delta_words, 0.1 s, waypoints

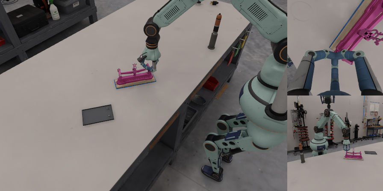R 34 754 902, -2 100 -3, -34 2 94, 0, tips 0 -5 132, 3 3 131, -5 2 131. Base. Camera 836, 0 73 69, 100 1 0

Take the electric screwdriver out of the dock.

R up 7 tipaway 1t500504497i494495494m508496495 B500500500
